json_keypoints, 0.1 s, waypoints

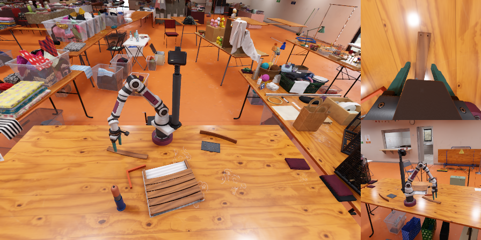R 325 -118 64, 3 -6 -100, -87 -49 0, 56. Camera 667 728 979, -61 -50 -62, -66 75 5
{"arm": {"points": [321.4, -110.7, 183.7, 358.2, -99.4, 63.8, 291.9, -137.0, 64.2]}}

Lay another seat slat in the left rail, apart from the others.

{"arm": {"points": [323.1, -110.7, 157.6, 358.1, -99.2, 37.2, 292.0, -137.1, 38.6]}}
